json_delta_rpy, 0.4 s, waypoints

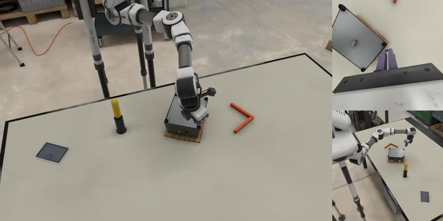R 872 170 157, -12 27 -96, 94 35 -2, 6. Base. Camera 1525 -130 954, -67 18 -72, 30 95 -4

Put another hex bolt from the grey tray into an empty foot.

{"arm": {"position": {"x": 5.7, "y": 14.5, "z": -34.6}, "rotation": {"roll": 6.3, "pitch": 2.2, "yaw": -0.4}, "grip": 0.00}, "base": {"forward": -0.1, "left": -0.3, "turn_left": 0.0}}
